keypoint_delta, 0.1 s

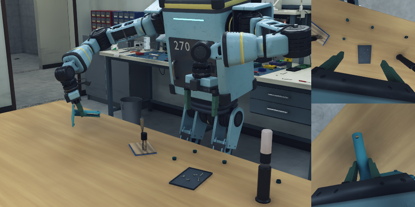R -359 572 1911, 32 94 7, 23 0 -97, 30. L 155 418 1422, 0 100 0, 70 0 -71, 110. Base. Camera 650, 0 27 96, 100 1 0

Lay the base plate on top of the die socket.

R525463476484506473477505534 L500501499501499501501499502 B500500500
